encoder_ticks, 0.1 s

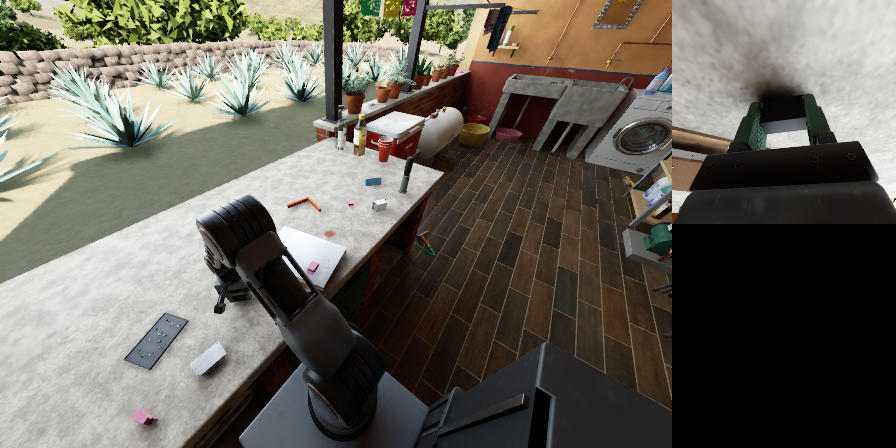R joints 0 42 104 0 35 -141, 515 -2 28, 0 0 -100, 64 77 0, 46. Torso joints 458. Base. Head -50 42. Camera -6 102 733, 48 -57 -67, -77 -64 0
2051,2520,3229,2052,2443,443,46,458,0,0,2048,1479,2526

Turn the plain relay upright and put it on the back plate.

2068,2505,3228,2052,2459,483,36,458,0,0,2048,1480,2526
